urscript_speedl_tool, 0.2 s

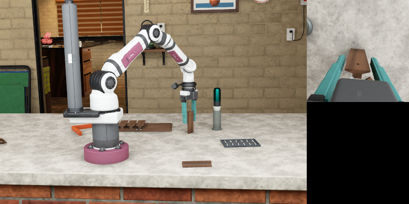R 156 423 1823, 1 100 -2, -71 0 -70, 52. Camera 487, 0 18 98, 100 2 0

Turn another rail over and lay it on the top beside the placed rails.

speedl(in_tool([0.016, 0.000, 0.003, 0.01, -0.71, 0.00]), a=5)
rq_move(90)
